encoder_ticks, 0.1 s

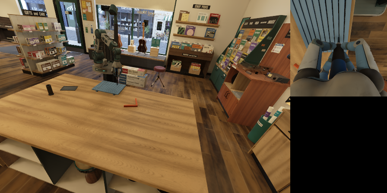R joints -18 -50 12 114 0 55 -69, 348 366 158, 0 -1 -100, -72 70 -1, 25, tips 0 -23 155, 23 0 155, 0 22 156, -21 0 156. Torso joints 554. Base. Camera 1580 959 695, -84 -16 -51, -24 96 10
1847,1476,2180,3342,2054,2675,1268,25,0,-23,155,23,0,155,0,22,156,-21,0,156,554,0,0,2048

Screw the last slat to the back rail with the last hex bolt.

1848,1474,2185,3349,2051,2664,1270,11,-1,-8,148,-3,-1,140,-6,-2,142,6,-1,139,554,0,0,2048
